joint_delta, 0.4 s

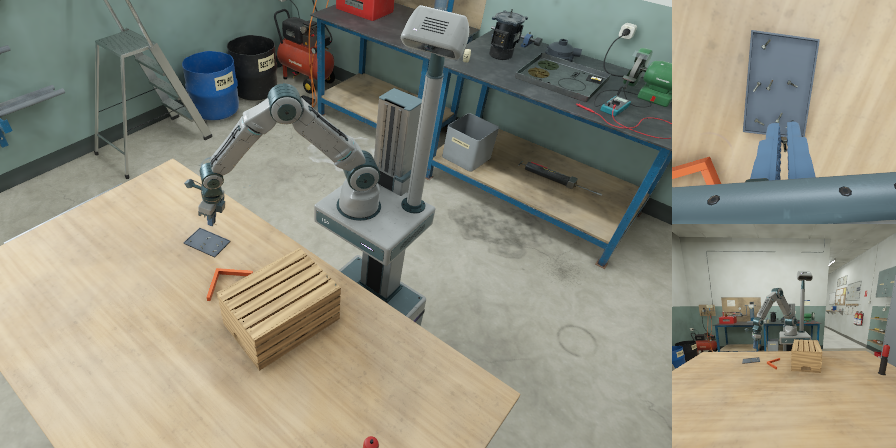R joints 36 36 -2 104 -9 32 -145, 470 -350 120, 5 -17 -98, -91 -42 3, 6. Torso joints 507. Base. Camera 1187 840 1351, -56 -47 -68, -66 75 2

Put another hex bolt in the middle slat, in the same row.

R274364370650369449739494
